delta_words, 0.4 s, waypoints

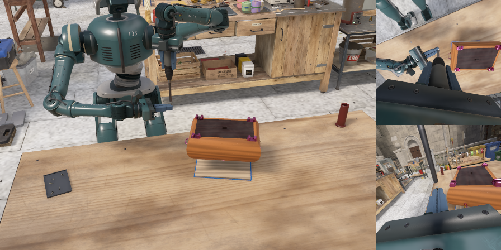R -96 756 1369, 96 8 28, 28 0 -96, 2. L -90 571 1369, 0 100 0, 93 0 -37, 32. Base. Camera 994, -1 53 85, 100 3 0

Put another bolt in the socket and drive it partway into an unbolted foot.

R right 0 close 2 L right 1 down 12 away 3 tipaway 0 close 32 B500500500
